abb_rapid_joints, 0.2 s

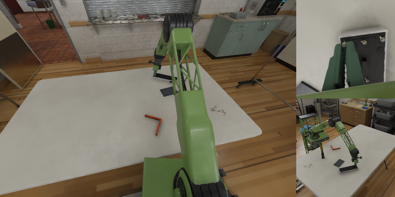R joints -8 54 82 12 46 -77, 983 164 38, -3 15 -99, 97 -24 -6, 6. Torso joints 587. Base. Head 2 48. Camera 19 197 747, 67 2 -74, 3 -100 0
MoveAbsJ [-7.9,54.1,81.9,11.8,45.6,-76.7], vmax, fine, tool0;
g_MoveTo 5.9;
Set_torso [586.9];
Set_base [0.0,0.0,0.0];
Set_head [1.9,47.9];

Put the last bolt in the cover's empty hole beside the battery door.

MoveAbsJ [-7.8,54.2,81.8,11.8,45.5,-76.8], vmax, fine, tool0;
g_MoveTo 0.1;
